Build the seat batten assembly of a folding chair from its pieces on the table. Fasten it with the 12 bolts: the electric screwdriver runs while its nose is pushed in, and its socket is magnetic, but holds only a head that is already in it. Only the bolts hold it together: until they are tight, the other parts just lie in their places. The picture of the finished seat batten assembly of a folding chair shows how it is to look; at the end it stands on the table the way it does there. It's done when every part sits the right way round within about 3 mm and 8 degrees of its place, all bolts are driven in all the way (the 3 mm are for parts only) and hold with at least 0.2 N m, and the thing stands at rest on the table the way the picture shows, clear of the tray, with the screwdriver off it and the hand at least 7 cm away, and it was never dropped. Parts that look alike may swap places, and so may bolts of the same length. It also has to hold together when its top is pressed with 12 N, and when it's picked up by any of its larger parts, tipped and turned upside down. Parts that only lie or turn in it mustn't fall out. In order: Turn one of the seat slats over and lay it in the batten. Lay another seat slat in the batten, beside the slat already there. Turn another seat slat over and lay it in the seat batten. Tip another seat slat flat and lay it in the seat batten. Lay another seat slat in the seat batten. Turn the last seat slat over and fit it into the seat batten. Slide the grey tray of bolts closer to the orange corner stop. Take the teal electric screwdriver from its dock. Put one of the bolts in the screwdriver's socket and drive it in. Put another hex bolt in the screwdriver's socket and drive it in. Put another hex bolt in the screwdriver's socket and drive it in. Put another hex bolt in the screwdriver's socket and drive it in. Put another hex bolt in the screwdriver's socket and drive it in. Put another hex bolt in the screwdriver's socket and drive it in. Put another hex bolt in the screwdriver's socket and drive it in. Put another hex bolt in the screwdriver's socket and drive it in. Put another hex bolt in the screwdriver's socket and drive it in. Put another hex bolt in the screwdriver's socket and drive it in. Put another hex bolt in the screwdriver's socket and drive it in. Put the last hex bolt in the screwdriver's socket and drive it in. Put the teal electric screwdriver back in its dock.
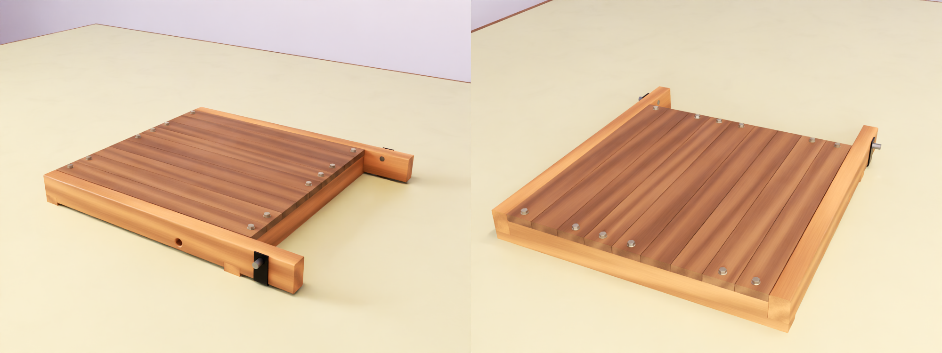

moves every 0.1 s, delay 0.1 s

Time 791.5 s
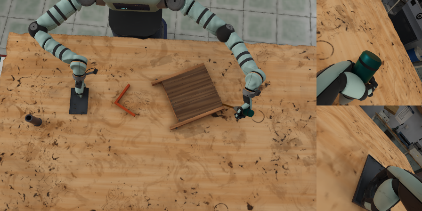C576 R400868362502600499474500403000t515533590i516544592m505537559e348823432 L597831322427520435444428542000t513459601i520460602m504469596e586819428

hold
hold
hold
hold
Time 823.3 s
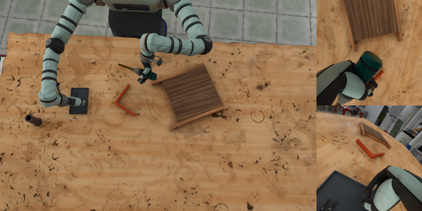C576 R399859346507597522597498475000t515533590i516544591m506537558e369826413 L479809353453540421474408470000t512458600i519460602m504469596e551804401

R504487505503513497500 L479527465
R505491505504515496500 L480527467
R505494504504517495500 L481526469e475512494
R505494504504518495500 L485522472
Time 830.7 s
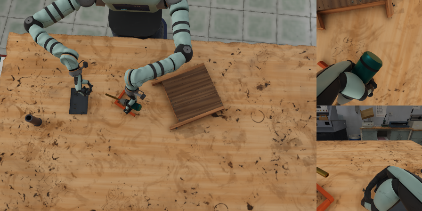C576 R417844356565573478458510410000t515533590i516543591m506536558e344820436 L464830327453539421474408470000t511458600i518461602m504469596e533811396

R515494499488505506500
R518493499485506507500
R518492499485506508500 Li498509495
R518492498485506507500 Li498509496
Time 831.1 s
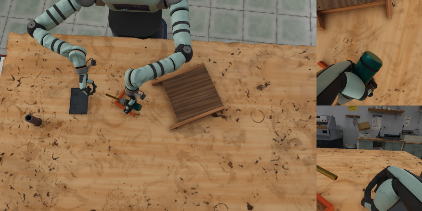C576 R423842354555573460452489413000t515533590i516543591m506536558e349825431 L464830327453539421474408470000t512458600i519461602m504469596e533811396

R518493498485506507500
R516494499487505506500 Li498512494
R512495500491503504500 Lt506490496i498513492
R507496500495502502500t500501500 Li498512493
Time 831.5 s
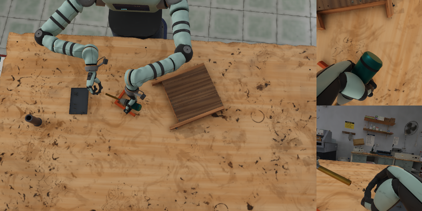C576 R429840352544568442447467422000t515533590i516542591m506536558e356831425 L464830327453539421474408470000t511458600i518461602m504469596e533811396

R503497501498501501500 Li498509496
Li498506497
Li498508496
R500499501 Li498510495
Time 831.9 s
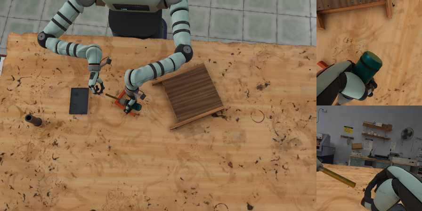C576 R430839352542567439447464423000t515533590i516543591m506536558e357832424 L464830327453539421474408470000t512458600i519460602m504469596e533811396

Lt504491497i497509496
Li498510495
Li497508496
Li497504498
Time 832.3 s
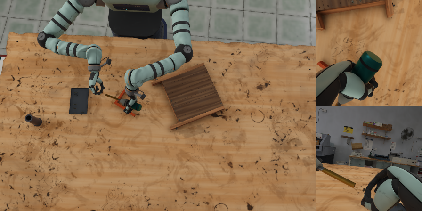C576 R430840352542567439447464423000t515533590i516543591m506536558e357832424 L464830327453539421474408470000t512458600i519460602m504469597e533811396

Lt505490496i498512493
Lt506490496i499514492
Li498511495
Li498509496
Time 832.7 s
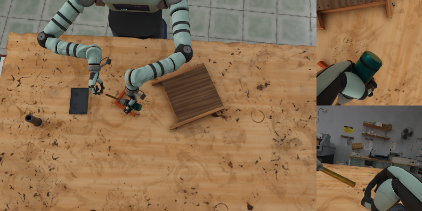C576 R430840352542567439447464423000t515533590i516543591m506536558e357832424 L464830327453539421474408470000t512458600i519461602m504469597e533811396

hold
Li498512494
Li499515492
Li499513493
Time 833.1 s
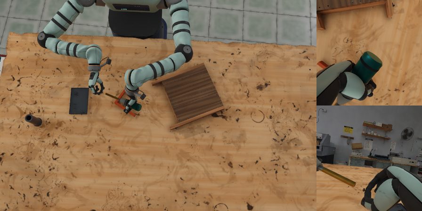C576 R430840352542567439447464423000t515533590i516543591m506536558e357832424 L464830327453539421474408470000t511458600i518460602m504469596e533811396

Li498508496
hold
Li498511494
Li499514492
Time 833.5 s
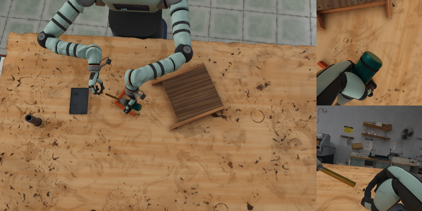C576 R430840352542567439447464423000t515533590i516543591m506536558e357832424 L464830327453539421474408470000t510458600i516460602m504469596e533811396

Li498513493
Li498509496
Li498507497m500502499
hold
Li498509495
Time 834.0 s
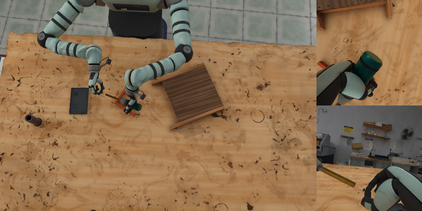C576 R430840352542567439447464423000t515533590i516543591m506536558e357832424 L464830327453539421474408470000t512458600i519460602m504469597e533811396

hold
Li498511494
Li499514493
Li499512494
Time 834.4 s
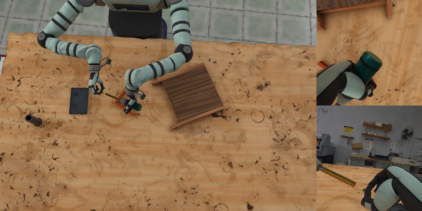C576 R430840352542567439447464423000t515533590i516543591m506536558e357832424 L464830327453539421474408470000t512458600i518461602m504469597e533811396

Li498508496
hold
hold
Li498507497
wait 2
Li497506497
hold
